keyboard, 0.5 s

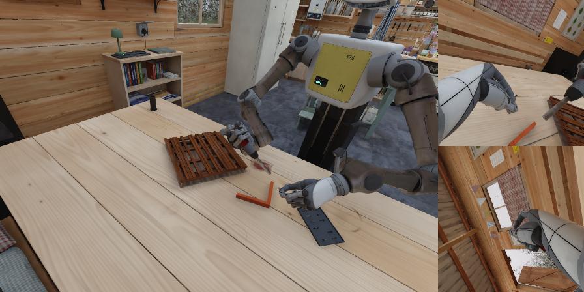R 116 284 548, 24 -86 -44, -84 5 -55, 0, tips 25 81 121, 25 87 105, 6 48 80, -12 41 75. L 235 451 424, -70 57 44, 59 10 80, 0, tips 19 -45 122, 20 -56 123, 7 -48 69, -11 -46 61. Base. Camera 605, 5 57 82, 100 -9 0

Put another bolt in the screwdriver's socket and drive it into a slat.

R> d3 r2 w2 L> d3 f11 w45 k1 e1
